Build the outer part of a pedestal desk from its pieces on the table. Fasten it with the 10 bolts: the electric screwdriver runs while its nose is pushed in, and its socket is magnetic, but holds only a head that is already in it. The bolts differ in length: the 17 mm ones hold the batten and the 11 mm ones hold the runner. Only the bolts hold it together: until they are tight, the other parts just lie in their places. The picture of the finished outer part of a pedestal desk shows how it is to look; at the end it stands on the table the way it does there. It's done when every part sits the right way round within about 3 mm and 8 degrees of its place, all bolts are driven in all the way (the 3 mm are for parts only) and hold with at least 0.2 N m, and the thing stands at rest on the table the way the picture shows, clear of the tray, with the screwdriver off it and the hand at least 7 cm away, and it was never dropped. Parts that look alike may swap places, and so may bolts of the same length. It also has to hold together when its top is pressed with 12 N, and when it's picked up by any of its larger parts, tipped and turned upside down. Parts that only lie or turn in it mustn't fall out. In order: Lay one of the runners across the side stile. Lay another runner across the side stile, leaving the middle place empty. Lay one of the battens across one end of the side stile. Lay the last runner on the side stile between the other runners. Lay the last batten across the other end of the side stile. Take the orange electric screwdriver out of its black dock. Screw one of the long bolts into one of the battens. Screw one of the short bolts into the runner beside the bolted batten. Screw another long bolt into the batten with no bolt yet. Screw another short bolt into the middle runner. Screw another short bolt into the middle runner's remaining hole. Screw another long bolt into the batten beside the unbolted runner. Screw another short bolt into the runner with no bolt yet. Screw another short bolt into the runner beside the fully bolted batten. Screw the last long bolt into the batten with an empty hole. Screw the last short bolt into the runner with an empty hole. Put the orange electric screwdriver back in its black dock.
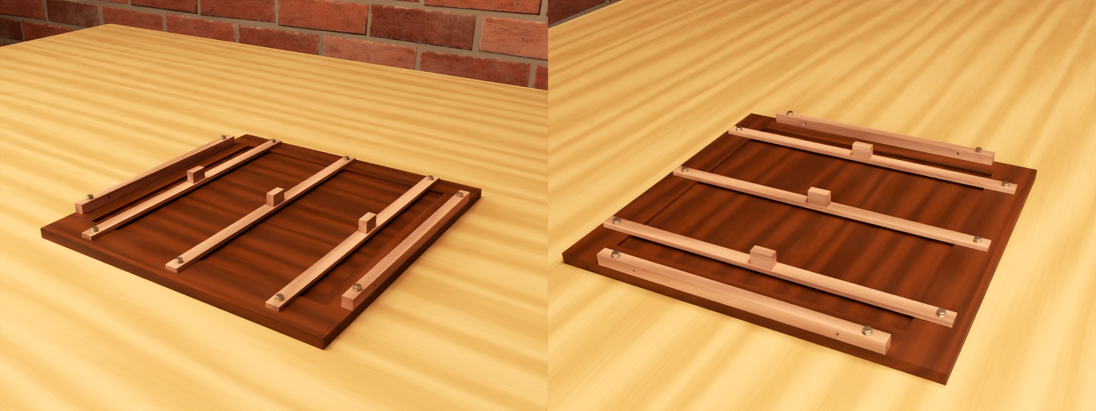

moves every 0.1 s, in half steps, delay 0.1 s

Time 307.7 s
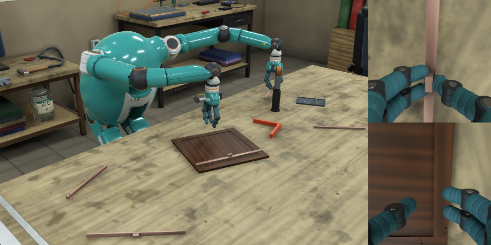C524 R524683662500600500458500591029t500477646i512522646m488522647e451628649 L617688792499600500588500453002t500510645i512491646m488491646e549620821

R477490484 L442476416500512500500i500513494
R472488480 L442482413500512500500
R470488480 L443486414499512502500
R466488478 L441486415499512502500
R466486475 L440488419500512500500
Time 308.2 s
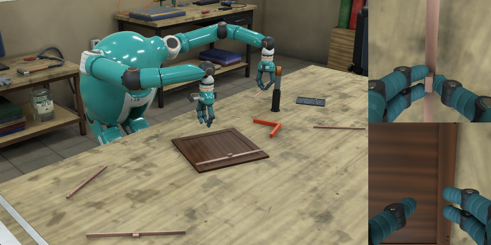C524 R517680658500600500458500591029t500477646i512522646m488522647e444627643 L601681770500600500582500443002t500510645i512491646m488491646e548616822

R467486474 L437488420499512502500
R466486475 L438490418499512502500
R465488477 L442490416500512500500e518516461
R463488476 L445490416500512500500
R464490474 L445492418499512502500
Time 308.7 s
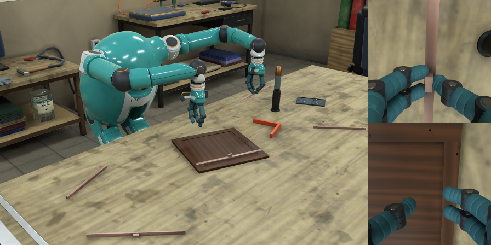C524 R508677651500600500458500591029t500477646i512522646m488522647e435625636 L584678748500600500575500434002t500510645i512491646m488491646e552620815

R464490474 L444496420499512502500
R464490474 L442498416499512502500
R463492476 L442500413500512500500
R463492476 L442502413500512500500e514520423
R463492476 L442502413500512500500
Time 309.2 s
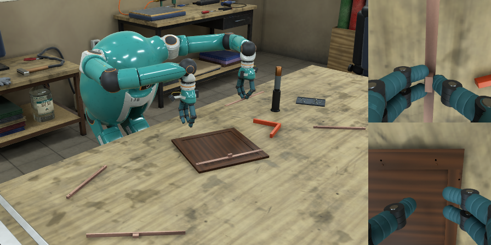C524 R498674644500600500458500591029t500477646i512522646m488522647e425624631 L569677725500600500567500426002t500510645i512491646m488491646e556627798

R464492474 L442502413500512500500
R467492474 L444502410500512500500
R464498474 L443508412500512500500
R462500475 L439508414499512502500
R460500473 L439508414497512500500
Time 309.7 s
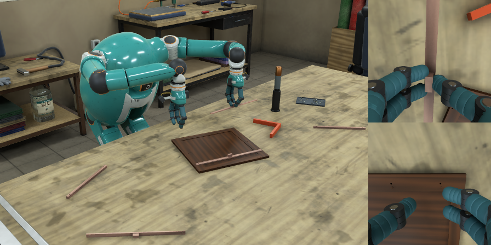C524 R488672637500600500458500591029t500477646i512522646m488522647e415624627 L553678701500600501558501418002t500510645i512491646m488491646e557632774

R458498472 L442508413498512499500
R460498473 L445508416500512500500
R463498476 L445504418500512500500
R468498477 L448506425498512499500
R472498477 L449510431498512499500
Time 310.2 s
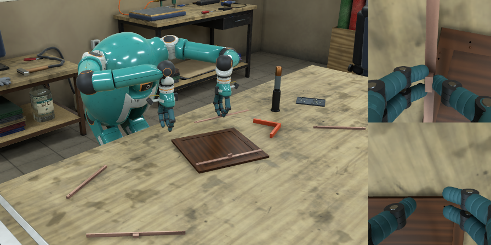C524 R477672630500600500458500591029t500477646i512522646m488522647e403623624 L536680677500600501548501412001t500510645i512491646m488491646e549634749

R475498480 L451516432500510500500
R479500485 L452518433500508500500
R483500490 L460524446497508500500
R487500493 L468530462497506500500
R491498496 L482532480500504500500
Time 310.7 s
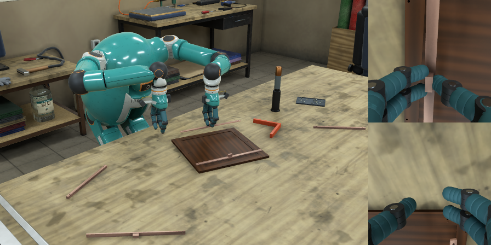C524 R470672625500600500458500591029t500477646i512522646m488522647e397623624 L523684659500600500540501408001t500510645i512491646m488491646e538635732

R494498495 L495526494
L500516500498500499500
hold
L502502501
hold
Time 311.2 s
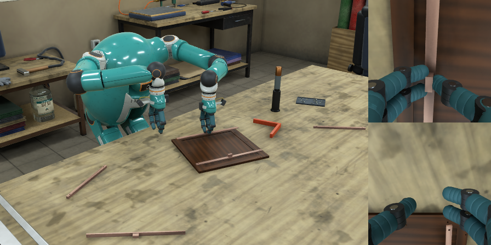C524 R469671624500600500458500591029t500477646i512522646m488522647e395623624 L521690657500600500538500407001t500510645i512491646m488491646e535638730

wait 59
Lt500487494
hold
hold
hold
hold
hold
hold
hold
hold
hold
hold
hold
hold
hold
hold
hold
hold
L500500500502500501500
L498504499504500501500
L500508497506502502500
L501514496509502501500
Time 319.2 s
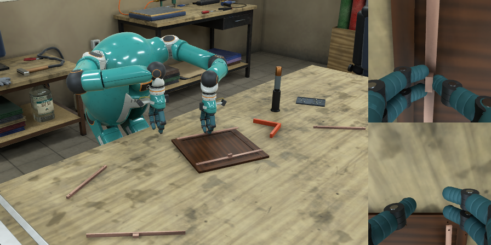C524 R469671624500600500458500591029t500477646i512522646m488522647e395623624 L521690657500600501538502408001t500510645i512491646m488491646e535638729

L502518497510502503500
L501516498509502501500
L500512500
L500508500
L503506500
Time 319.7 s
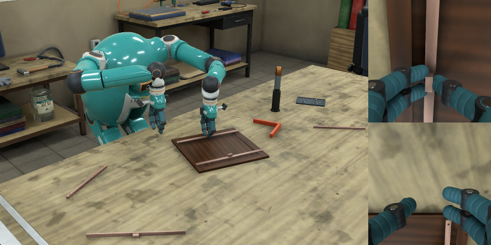C524 R469671624500600500458500591029t500477646i512522646m488522647e395623624 L521694657498600509536509407001t500510645i512491646m488491646e531639726

hold
L500502500
L499500502502500501500
L500500500
Li500512495
